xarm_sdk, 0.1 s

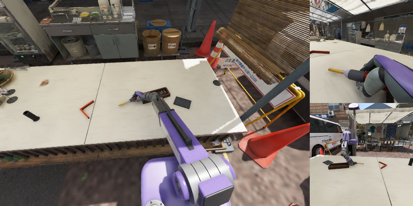R 703 299 795, -6 64 -77, 88 39 26, 8, tips 12 35 121, 22 64 123, 5 53 122, -12 53 119, -28 55 107. Base. Head -5 54. Camera 29 166 1653, 58 -5 -81, -9 -100 0
arm.set_servo_cartesian([703.5, 298.7, 794.7, 161.3, -36.0, 125.0])
arm.set_gripper_position(74)
arm.move_thumb(12.4, 35.1, 120.9)
arm.move_index(21.8, 63.8, 123.0)
arm.move_middle(4.7, 52.6, 121.6)
arm.move_ring(-12.2, 53.3, 118.9)
arm.move_little(-27.8, 55.3, 107.3)
base.move(0.0, 0.0, 0.0)
head.move(-5.0, 54.0)

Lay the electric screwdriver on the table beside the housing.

arm.set_servo_cartesian([703.2, 298.7, 787.8, 161.4, -35.9, 125.0])
arm.set_gripper_position(1)
arm.move_thumb(16.7, 48.1, 116.0)
arm.move_index(20.9, 55.9, 121.5)
arm.move_middle(4.7, 52.5, 121.6)
arm.move_little(-27.6, 54.7, 107.4)
base.move(0.0, -0.1, 0.0)
